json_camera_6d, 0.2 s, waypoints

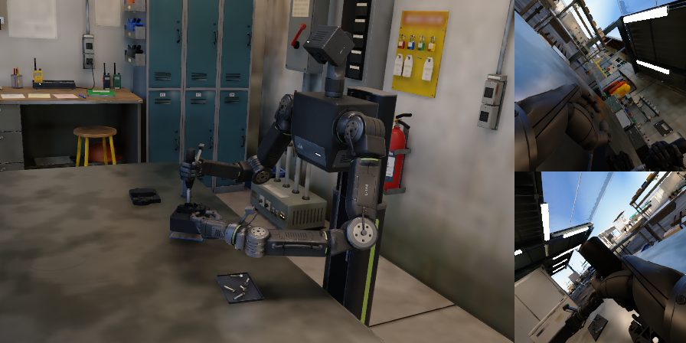R -195 -4 1665, 65 20 -73, -74 -4 -67, 0, tips 31 54 86, 16 29 61, 5 28 61, -7 23 58, -17 23 58. L -164 121 1479, -45 -41 79, 88 -9 46, 9, tips 15 -24 90, 15 -55 92, 5 -37 62, -8 -34 56, -18 -33 50. Base. Camera 699, 6 -96 -28
{"right": {"position": [-0.195, -0.004, 1.665], "rotation": [0.162, -0.979, -0.125, -0.743, -0.038, -0.668], "gripper": 0.000, "thumb": [0.031, 0.054, 0.086], "index": [0.016, 0.029, 0.061], "middle": [0.005, 0.028, 0.061], "ring": [-0.007, 0.023, 0.058], "little": [-0.017, 0.023, 0.058]}, "left": {"position": [-0.164, 0.121, 1.479], "rotation": [0.112, -0.908, -0.403, 0.885, -0.094, 0.456], "gripper": 0.009, "thumb": [0.015, -0.024, 0.090], "index": [0.015, -0.055, 0.092], "middle": [0.005, -0.037, 0.062], "ring": [-0.008, -0.034, 0.056], "little": [-0.018, -0.033, 0.050]}, "base": [0.000, 0.000, 0.000]}

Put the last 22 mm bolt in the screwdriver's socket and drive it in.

{"right": {"position": [-0.197, 0.000, 1.665], "rotation": [0.153, -0.981, -0.115, -0.739, -0.037, -0.673], "gripper": 0.000, "thumb": [0.028, 0.063, 0.080], "index": [0.017, 0.037, 0.042], "middle": [0.005, 0.038, 0.045], "ring": [-0.009, 0.037, 0.042], "little": [-0.019, 0.035, 0.038]}, "left": {"position": [-0.165, 0.122, 1.478], "rotation": [0.112, -0.908, -0.404, 0.885, -0.094, 0.456], "gripper": 0.009, "thumb": [0.014, -0.025, 0.091], "index": [0.015, -0.055, 0.092], "middle": [0.005, -0.037, 0.063], "ring": [-0.009, -0.034, 0.055], "little": [-0.018, -0.032, 0.049]}, "base": [0.000, 0.000, 0.000]}
